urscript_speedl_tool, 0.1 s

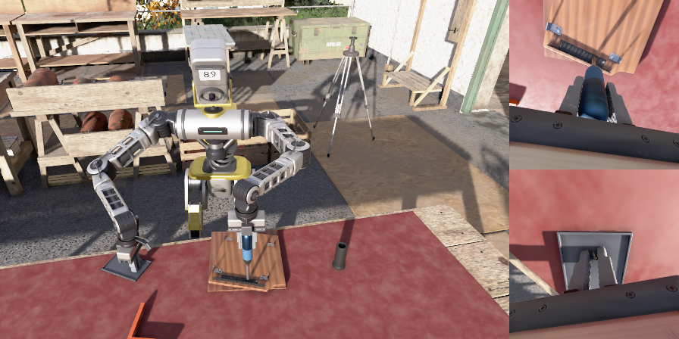R -424 990 911, -1 100 0, -13 0 -99, 12. L -20 815 845, 1 100 1, 100 -1 2, 32. Base. Camera 1005, 0 53 85, 100 0 0

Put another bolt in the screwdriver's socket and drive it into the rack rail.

speedl(in_tool([0.005, 0.001, -0.025, 0.00, 0.00, 0.00]), a=5) # right
rq_move(206) # right
speedl(in_tool([0.000, 0.000, 0.000, 0.00, 0.00, 0.00]), a=5) # left
rq_move(203) # left
set_base([0.000, 0.000, 0.00])
